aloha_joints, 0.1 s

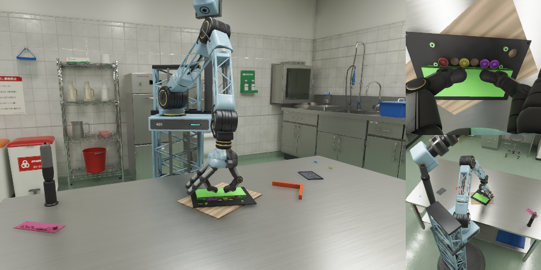R joints -43 49 -19 103 21 33 88, 648 301 43, 1 -5 -100, 24 -97 5, 22, tips 0 -24 158, 30 125 157, 0 21 160, -30 124 157. Torso joints 505. Base. Camera 1651 323 444, -98 -9 -17, -9 100 0
[-0.744, 0.848, -0.334, 1.793, 0.370, 0.578, 1.531, 0.15, 0.000, -0.024, 0.158, 0.030, 0.125, 0.157, 0.000, 0.021, 0.160, -0.030, 0.124, 0.157, 0.505, 0.000, 0.000, 0.000]

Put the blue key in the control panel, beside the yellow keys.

[-0.794, 0.831, -0.310, 1.789, 0.338, 0.592, 1.501, 0.15, 0.000, -0.024, 0.158, 0.030, 0.125, 0.157, 0.000, 0.022, 0.160, -0.030, 0.125, 0.157, 0.505, 0.000, 0.000, 0.000]
